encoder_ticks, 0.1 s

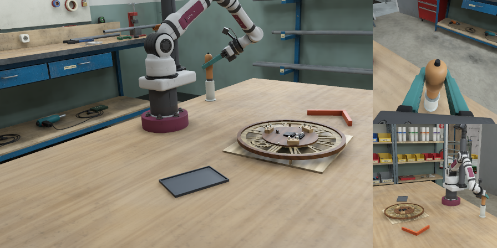R joints -79 51 85 3 113 -5, -90 354 157, -75 -43 -50, -50 87 0, 35. Camera 939 -892 428, -65 69 -31, 74 67 -6
1151,2626,3011,2087,3336,1989,35

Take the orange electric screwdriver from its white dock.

1151,2602,3012,2075,3362,1991,0
